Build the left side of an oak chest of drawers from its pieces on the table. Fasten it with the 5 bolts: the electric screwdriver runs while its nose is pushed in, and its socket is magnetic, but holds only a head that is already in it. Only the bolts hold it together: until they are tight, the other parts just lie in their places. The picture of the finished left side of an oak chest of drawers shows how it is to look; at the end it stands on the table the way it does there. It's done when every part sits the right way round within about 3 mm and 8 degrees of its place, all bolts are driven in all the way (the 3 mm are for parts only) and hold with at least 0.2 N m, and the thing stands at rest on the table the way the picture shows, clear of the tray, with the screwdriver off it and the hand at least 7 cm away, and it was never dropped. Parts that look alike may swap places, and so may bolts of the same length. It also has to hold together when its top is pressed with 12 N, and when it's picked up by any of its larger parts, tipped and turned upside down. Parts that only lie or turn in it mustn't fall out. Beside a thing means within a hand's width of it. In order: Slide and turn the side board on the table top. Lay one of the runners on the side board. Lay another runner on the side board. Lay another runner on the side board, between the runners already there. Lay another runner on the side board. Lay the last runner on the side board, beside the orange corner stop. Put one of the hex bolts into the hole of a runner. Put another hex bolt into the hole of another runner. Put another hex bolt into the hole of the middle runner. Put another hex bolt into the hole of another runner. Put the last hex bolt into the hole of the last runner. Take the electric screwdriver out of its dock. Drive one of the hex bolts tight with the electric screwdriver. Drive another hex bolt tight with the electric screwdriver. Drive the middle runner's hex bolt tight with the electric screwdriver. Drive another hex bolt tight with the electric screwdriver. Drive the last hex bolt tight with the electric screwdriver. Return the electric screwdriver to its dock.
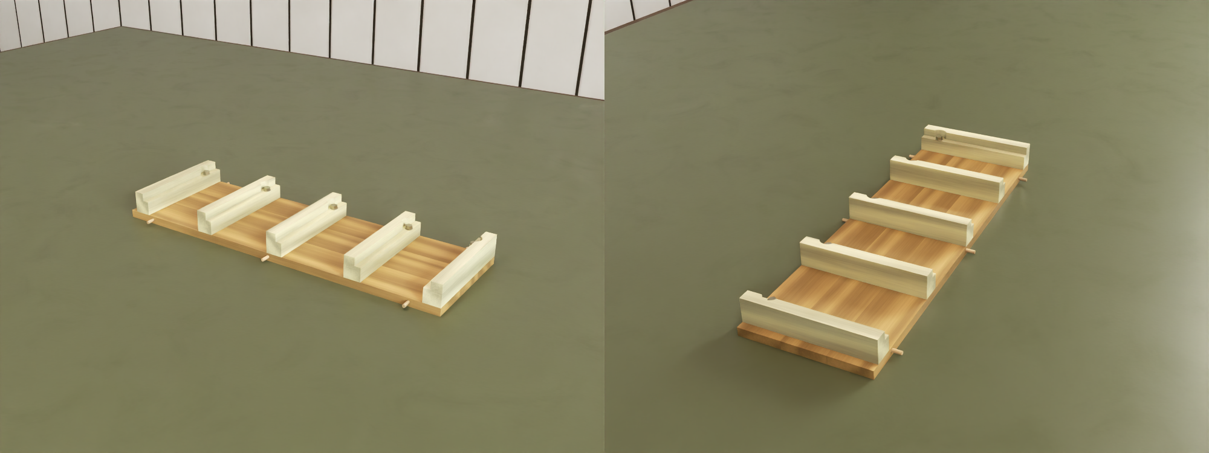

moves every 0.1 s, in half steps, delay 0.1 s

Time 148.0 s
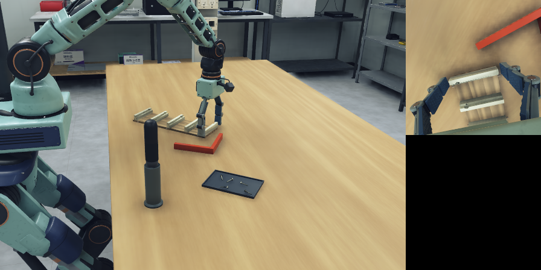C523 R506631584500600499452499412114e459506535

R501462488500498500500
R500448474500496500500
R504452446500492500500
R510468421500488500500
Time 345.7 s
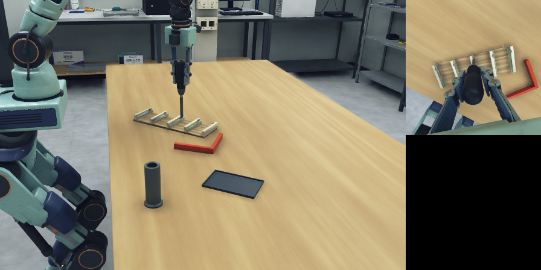C523 R480593606502600503588500452032e419480559

R500510500
hold
hold
R500510498
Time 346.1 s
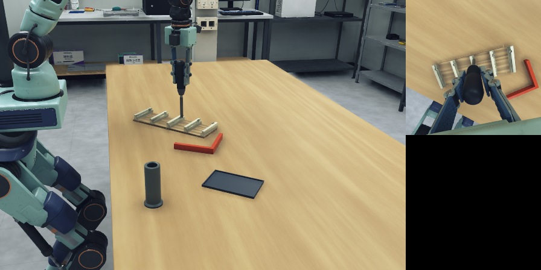C523 R480594606502600503588500452032e419480559

hold
hold
R500510500
hold
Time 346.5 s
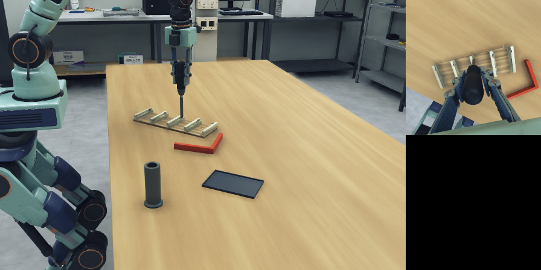C523 R480594606502600503588500452032e419480559

hold
R500510498
hold
hold
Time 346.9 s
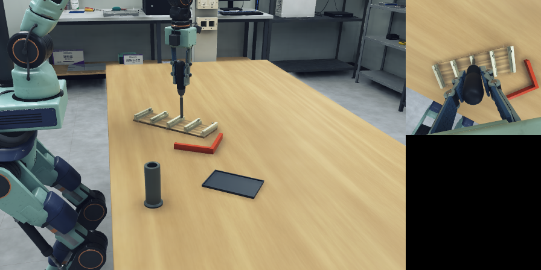C523 R480594606502600503588500452032e419480559

R500510500
hold
hold
R500510498
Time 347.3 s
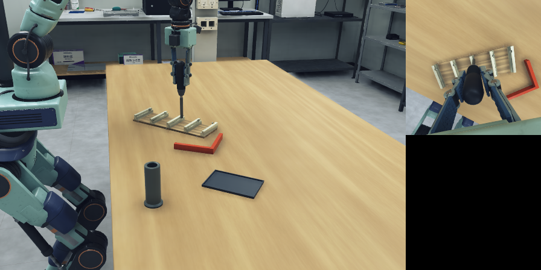C523 R480594606502600503588500452032e419480559

hold
hold
R500510500
hold
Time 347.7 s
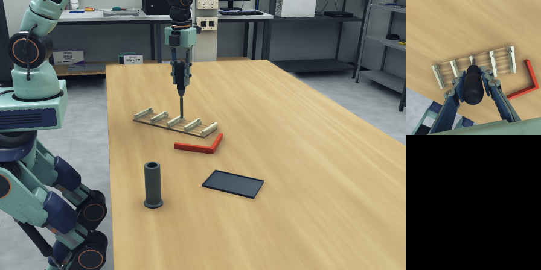C523 R480594606502600503588499452032e419480559

R500510498
hold
hold
hold
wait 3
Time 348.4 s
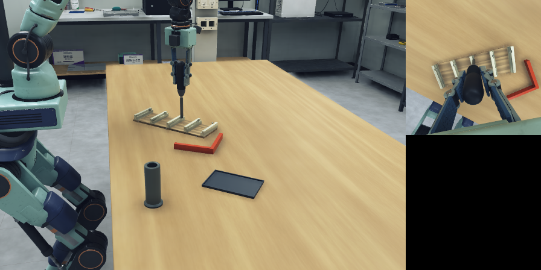C523 R480594606502600503588500452032e419480559

hold
hold
hold
hold
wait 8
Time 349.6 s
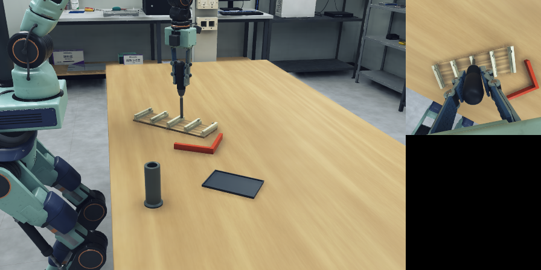C523 R480594606502600503588500452032e419480559

hold
hold
hold
hold
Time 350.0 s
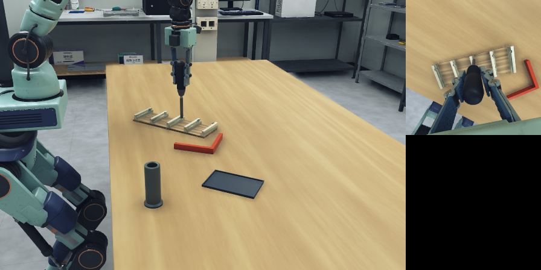C523 R480594606502600503588500452032e419480559

hold
hold
hold
hold
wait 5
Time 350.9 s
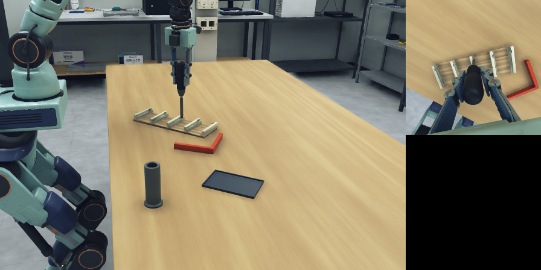C523 R480594606502600503588500452032e419480559

hold
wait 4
R502510496500500504500
R509508493504500506500
R517506487507500513500
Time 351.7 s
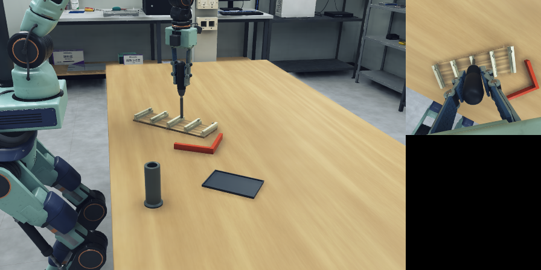C523 R480594606501600503588501452032e420480559

R525506484511500519500
R531508482510500523500
R531510482510502523500
R529512482512502521500
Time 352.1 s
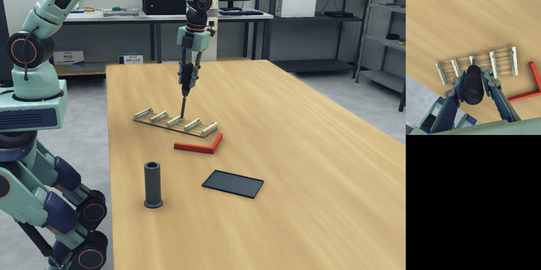C523 R486594602485598512586519453032e429486554

R527512482512500521500
R525504486511500517500
R521494490507500513500
R515478491500500500500
